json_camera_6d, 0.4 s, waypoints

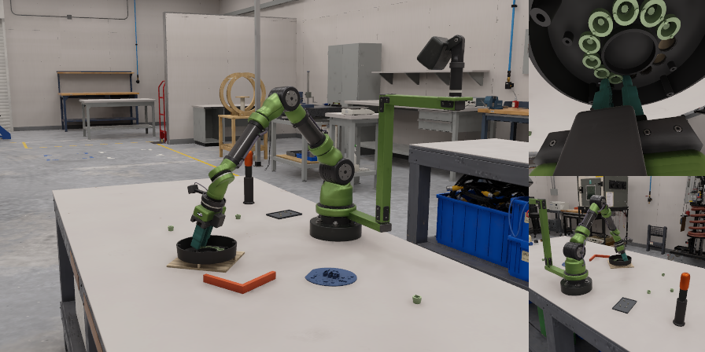R -189 194 1633, -32 88 34, -50 15 -85, 19. Camera 513, 0 -98 -17
{"arm": {"position": [-0.189, 0.194, 1.633], "rotation": [0.805, 0.447, -0.390, -0.497, 0.150, -0.855], "gripper": 0.019}}

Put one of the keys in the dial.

{"arm": {"position": [-0.189, 0.194, 1.633], "rotation": [0.806, 0.445, -0.391, -0.497, 0.150, -0.855], "gripper": 0.034}}
